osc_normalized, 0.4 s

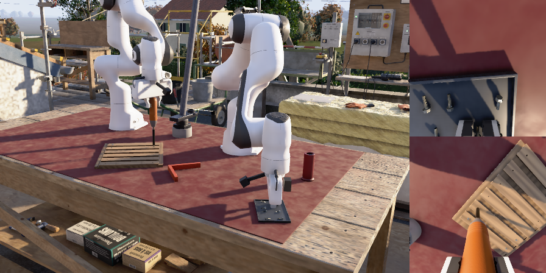R 269 41 973, 1 2 -100, 99 -17 1, 34. L 499 724 776, 0 1 -100, -89 -46 -1, 9. Camera 1625 1195 1341, -80 -52 -28, -55 84 1

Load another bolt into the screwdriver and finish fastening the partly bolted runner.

[0.011, 0.006, -0.003, 0.000, 0.000, 0.000, 0.38, 0.000, 0.000, 0.000, 0.000, 0.000, 0.000, 0.76]
